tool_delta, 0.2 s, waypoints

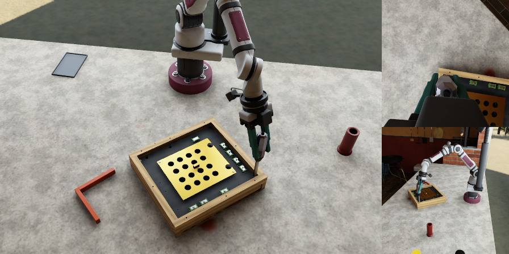R 192 793 648, 21 94 -27, -81 1 -59, 29. Camera 966, 0 73 68, 100 0 0

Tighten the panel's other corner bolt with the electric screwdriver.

R498500504499500500471
